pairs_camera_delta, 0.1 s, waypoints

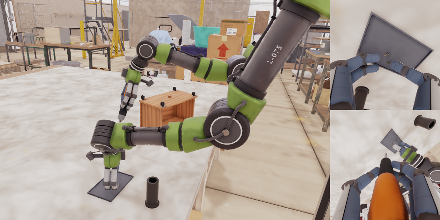R -157 -19 912, -28 96 -5, 44 8 -89, 19, tips 0 -17 144, 12 21 146, -12 16 146. L -179 258 831, -4 93 36, 0 -36 93, 22, tips 0 20 130, 12 -19 131, -12 -19 131. Base. Camera 565, 4 -93 -35

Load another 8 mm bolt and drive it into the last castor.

R: position x=+1 y=-1 z=+0 rotation rx=+0.7 ry=-0.1 rz=-0.6 grip=-15 thumb thumb_x=+0 thumb_y=+20 thumb_z=-10 index index_x=+0 index_y=-17 index_z=-6 middle middle_x=+0 middle_y=-16 middle_z=-7 | L: position x=+0 y=+8 z=+4 rotation rx=+0.1 ry=-3.8 rz=-1.3 grip=-11 thumb thumb_x=+0 thumb_y=-7 thumb_z=-2 index index_x=+0 index_y=+6 index_z=-1 middle middle_x=+0 middle_y=+6 middle_z=-1 | base forward=+0 left=+0 turn_left=+0.0
